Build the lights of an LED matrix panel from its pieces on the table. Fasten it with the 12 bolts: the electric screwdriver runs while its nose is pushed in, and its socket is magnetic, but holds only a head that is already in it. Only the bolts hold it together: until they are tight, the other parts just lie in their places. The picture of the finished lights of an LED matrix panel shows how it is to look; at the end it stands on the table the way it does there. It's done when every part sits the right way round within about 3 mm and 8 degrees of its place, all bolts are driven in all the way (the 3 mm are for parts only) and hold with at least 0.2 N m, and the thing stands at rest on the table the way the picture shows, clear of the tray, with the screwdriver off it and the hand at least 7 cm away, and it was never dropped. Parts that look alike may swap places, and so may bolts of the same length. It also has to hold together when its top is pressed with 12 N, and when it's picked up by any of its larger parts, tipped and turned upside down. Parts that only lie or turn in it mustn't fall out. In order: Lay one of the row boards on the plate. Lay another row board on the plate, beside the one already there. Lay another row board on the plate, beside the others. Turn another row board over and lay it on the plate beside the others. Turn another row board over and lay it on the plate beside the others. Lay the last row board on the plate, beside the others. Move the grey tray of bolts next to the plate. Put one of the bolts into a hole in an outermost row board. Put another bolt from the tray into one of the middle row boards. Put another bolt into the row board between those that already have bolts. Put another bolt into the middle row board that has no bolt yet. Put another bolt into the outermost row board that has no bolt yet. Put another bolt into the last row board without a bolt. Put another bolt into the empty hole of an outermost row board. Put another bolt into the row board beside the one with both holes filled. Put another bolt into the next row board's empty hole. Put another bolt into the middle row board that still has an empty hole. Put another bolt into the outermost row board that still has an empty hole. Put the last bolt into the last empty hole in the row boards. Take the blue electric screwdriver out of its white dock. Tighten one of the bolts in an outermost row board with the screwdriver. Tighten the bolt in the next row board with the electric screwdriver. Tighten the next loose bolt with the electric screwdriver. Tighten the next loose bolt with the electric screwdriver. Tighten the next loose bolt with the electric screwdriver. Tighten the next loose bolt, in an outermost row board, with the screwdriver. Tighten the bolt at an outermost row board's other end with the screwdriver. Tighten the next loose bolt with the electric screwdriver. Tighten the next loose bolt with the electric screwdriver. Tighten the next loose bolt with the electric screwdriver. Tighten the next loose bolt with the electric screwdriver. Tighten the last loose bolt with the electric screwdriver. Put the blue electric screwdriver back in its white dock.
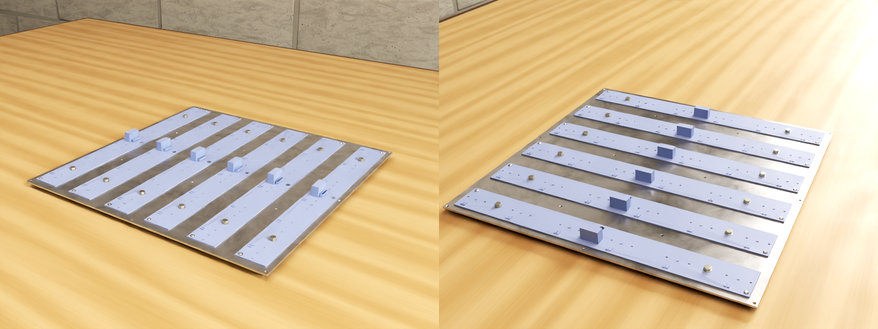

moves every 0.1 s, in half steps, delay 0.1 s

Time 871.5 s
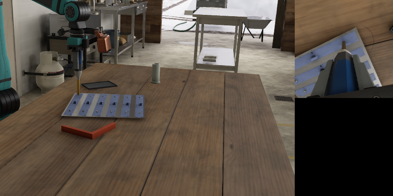C517 R429597661499600500522500598031

hold
hold
hold
hold
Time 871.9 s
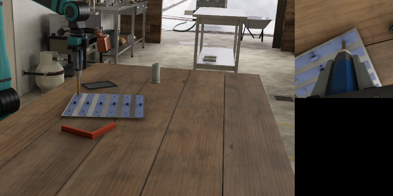C517 R429596661499600500522500598031

hold
hold
hold
hold
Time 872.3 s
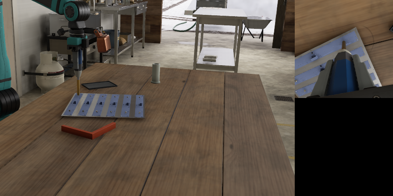C517 R429596661499600500522500598031

hold
hold
hold
hold
